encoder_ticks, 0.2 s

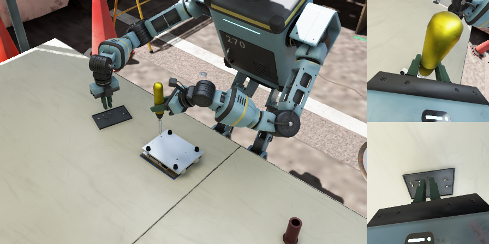R joints 72 41 -42 78 -124 98 125, 563 -368 45, 0 0 -100, -97 25 0, 11. L joints 72 14 -47 98 -120 59 -14, 550 -80 196, 30 -81 -51, -94 -35 0, 35. Torso joints 419. Base. Camera 1340 746 1136, -56 -49 -67, -66 75 0
2870,2515,1574,2938,637,3162,3475,11,2863,2206,1513,3160,683,2724,1886,35,419,0,0,2048

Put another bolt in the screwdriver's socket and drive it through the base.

2869,2513,1573,2934,637,3159,3472,11,2863,2206,1514,3161,684,2725,1887,25,419,0,0,2048
